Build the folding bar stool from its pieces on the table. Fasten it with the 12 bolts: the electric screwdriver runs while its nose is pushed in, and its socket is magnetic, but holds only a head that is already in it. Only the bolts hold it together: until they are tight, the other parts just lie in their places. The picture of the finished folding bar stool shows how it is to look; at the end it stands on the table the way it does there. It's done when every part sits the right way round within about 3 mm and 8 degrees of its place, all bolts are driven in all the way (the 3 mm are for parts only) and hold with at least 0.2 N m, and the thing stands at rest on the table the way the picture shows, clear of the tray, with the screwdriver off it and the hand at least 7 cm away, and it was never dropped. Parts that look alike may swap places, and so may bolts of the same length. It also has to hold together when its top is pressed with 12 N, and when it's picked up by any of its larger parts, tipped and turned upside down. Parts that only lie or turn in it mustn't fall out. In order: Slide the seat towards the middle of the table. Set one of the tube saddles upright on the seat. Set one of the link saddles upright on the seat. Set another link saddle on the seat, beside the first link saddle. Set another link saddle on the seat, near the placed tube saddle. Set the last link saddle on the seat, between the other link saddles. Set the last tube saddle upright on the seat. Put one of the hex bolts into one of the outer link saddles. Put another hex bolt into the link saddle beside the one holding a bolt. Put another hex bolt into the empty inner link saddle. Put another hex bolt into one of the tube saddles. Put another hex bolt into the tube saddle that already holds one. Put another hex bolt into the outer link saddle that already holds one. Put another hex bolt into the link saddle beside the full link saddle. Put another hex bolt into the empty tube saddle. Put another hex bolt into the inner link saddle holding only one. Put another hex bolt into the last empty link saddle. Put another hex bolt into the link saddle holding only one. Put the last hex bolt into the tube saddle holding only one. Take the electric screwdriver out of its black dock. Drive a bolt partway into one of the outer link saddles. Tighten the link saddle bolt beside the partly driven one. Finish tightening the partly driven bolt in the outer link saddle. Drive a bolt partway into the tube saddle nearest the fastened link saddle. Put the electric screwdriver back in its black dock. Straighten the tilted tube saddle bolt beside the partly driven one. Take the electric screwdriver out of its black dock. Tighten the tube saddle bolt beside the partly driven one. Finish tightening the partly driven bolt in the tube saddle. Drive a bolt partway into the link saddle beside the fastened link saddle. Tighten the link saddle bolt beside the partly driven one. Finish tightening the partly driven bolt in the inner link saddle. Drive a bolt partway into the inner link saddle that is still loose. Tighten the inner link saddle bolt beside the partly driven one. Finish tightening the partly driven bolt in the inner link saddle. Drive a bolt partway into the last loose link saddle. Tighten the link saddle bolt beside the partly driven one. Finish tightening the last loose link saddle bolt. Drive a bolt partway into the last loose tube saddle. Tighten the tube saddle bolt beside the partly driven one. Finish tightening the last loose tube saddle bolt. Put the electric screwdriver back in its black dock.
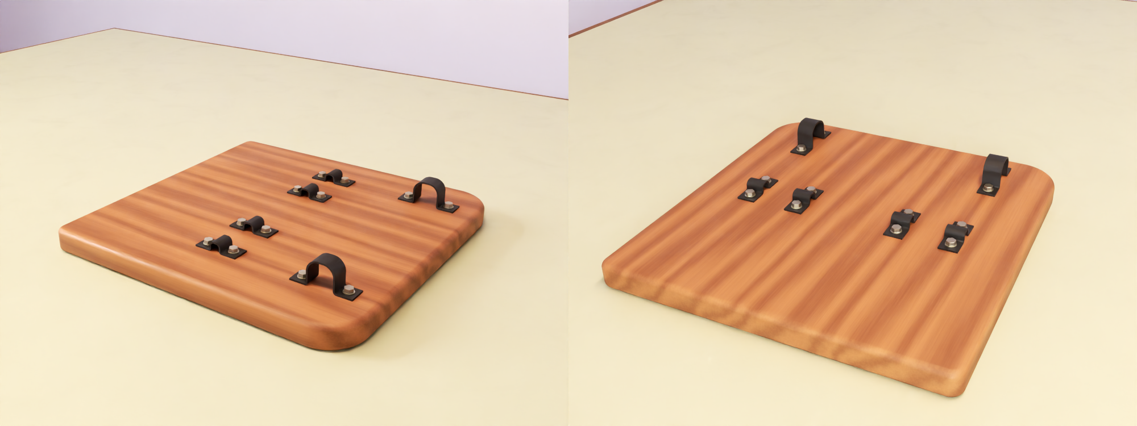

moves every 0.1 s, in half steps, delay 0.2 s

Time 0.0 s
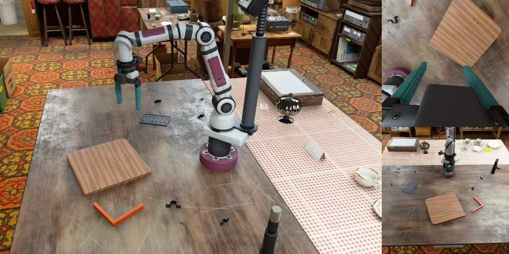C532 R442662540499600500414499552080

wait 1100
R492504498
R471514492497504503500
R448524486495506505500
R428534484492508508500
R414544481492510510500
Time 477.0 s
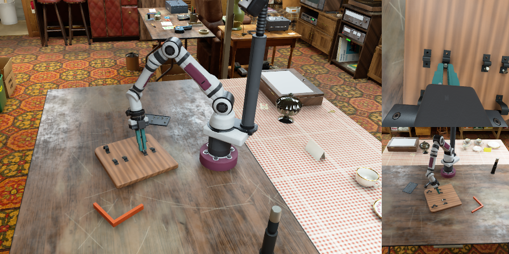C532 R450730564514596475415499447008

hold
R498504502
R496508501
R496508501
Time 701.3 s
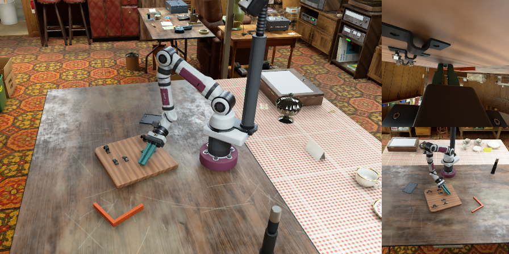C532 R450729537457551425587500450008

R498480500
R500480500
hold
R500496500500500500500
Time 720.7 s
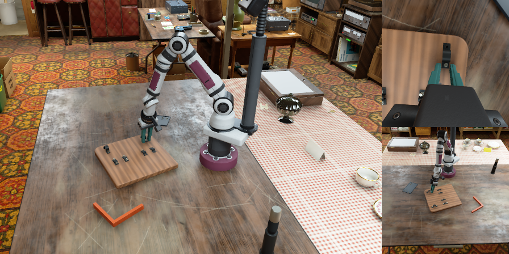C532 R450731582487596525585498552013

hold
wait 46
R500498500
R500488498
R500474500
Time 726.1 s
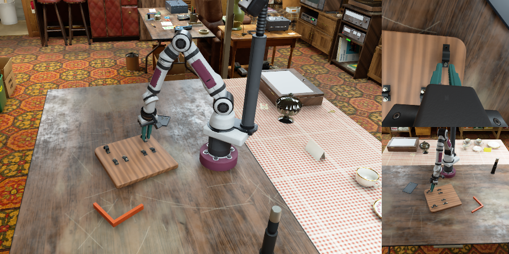C532 R450726583486596526586498552013

R496486602498536498500
R504492605497538497500
R512496605495540497500
R520500605493540496500
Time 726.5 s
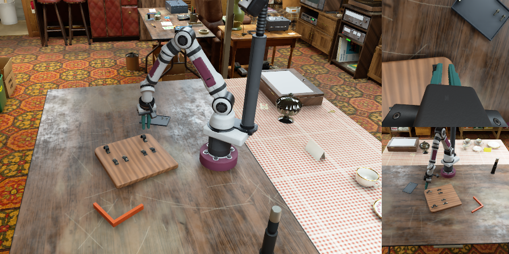C532 R449721599492596527594498533012

R527506602490540498500
R536510598488538499500
R543514593485538501500
R546516588483538502500
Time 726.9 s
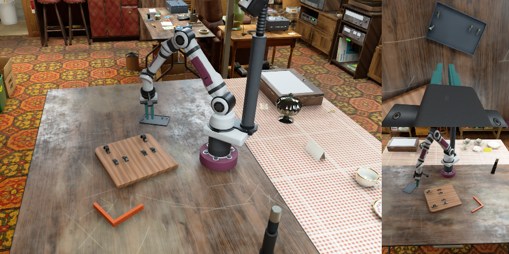C532 R453721620501598520600498505012

R544522579482534506500
R541528566484528507500
R527538543491518504500
R516540522496510501500
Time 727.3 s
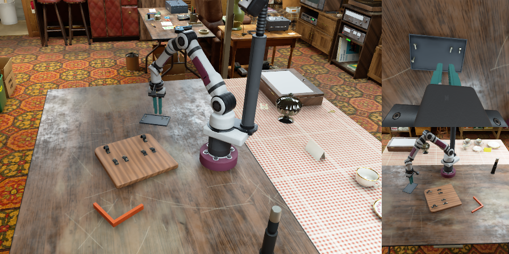C532 R461725639502600506598499479012

R507526508
hold
R500502500
hold
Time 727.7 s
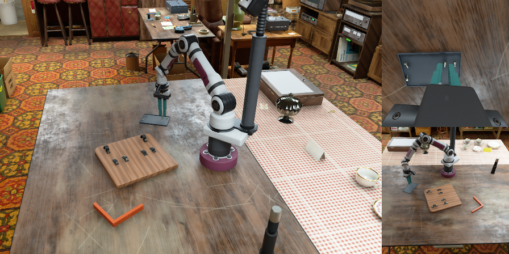C532 R465731645501600500596499471012

hold
hold
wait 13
R500506500
R500514502500498500500
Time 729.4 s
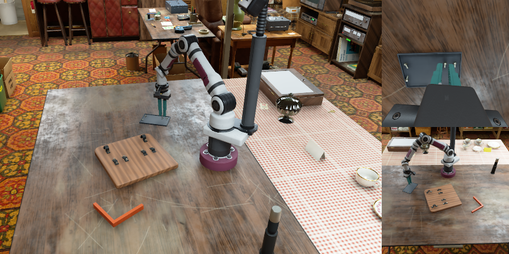C532 R465732645501600501596499471012

R500516502
R500516502500498500500
R500516502
R500514500500498500500
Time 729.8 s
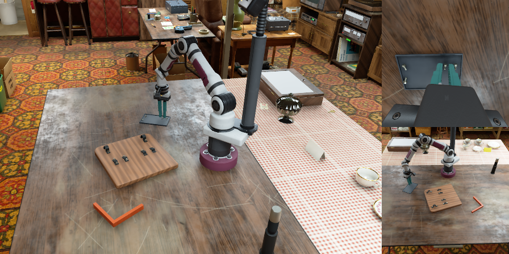C532 R465734645501600501596499472012

R500508500
R500504500
hold
hold
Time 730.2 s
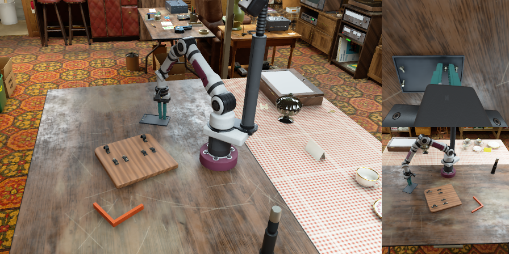C532 R465736645501600501596499473012

hold
R500500500500500500488
hold
hold
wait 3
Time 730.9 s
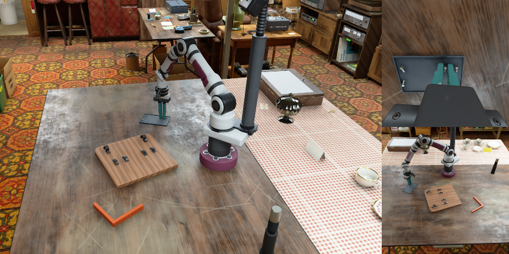C532 R465736645501600501596499473008

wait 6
R500494500
R500486500
R502482500
R502482498
R500488500
hold
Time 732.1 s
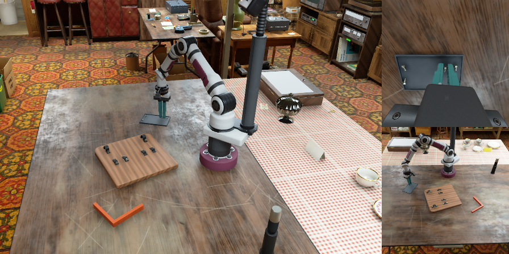C532 R465734645501600501596499473008

R500500500
hold
hold
hold
hold
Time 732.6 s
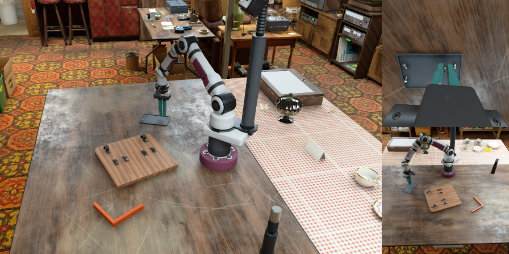C532 R465733645501600501596499473008

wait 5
R500494500
R500486500
R495476497
R486464491502502502500
R470460477
R452468457502504502500
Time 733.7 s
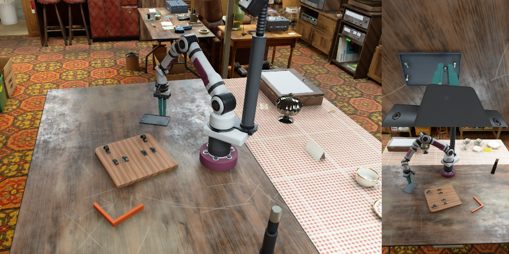C532 R465730645501600501596499473008

R440478438503504503500
R436482427503506505500
R440482419501506506500
R444482412499506506500
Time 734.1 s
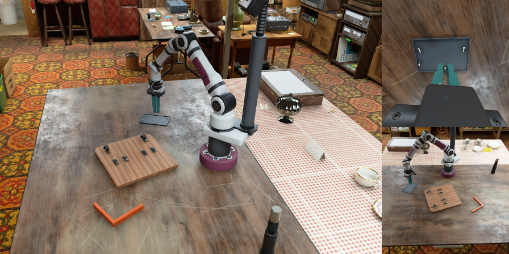C532 R456723636499600503595502470008

R448484409499506506500
R453486406497506505500
R459488405497506503500
R464492402497506503500
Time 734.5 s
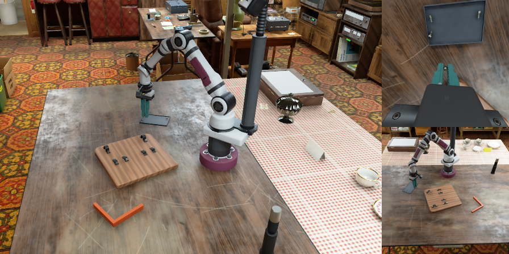C532 R444719619496600505594506466008

R470494401497506503500
R480496397495506503500
R489496393493506503500
R497500393494506501500
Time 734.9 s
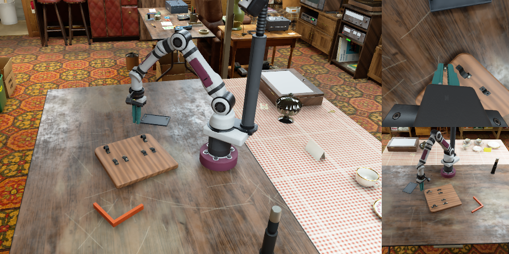C532 R436717598494600505592508462008

R505502395494506499500
R513506396494506499500
R518508398494506499500
R525510397495506497500
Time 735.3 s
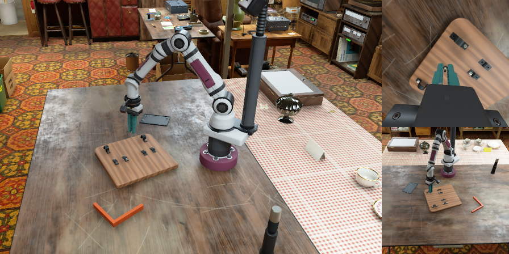C532 R435717576493600503590507458008

R532514399495508495500
R540516402495508493500
R544520411497506493500
R545528424497506493500
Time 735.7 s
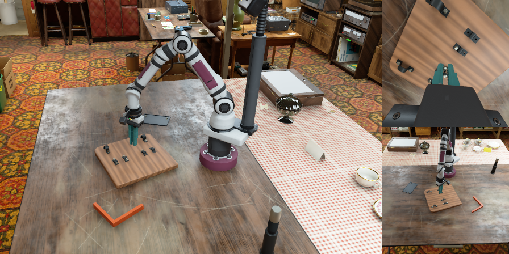C532 R440719555495600502588505453008

R537534445497504493500
R523540470
R511536488498502498500
R505520497
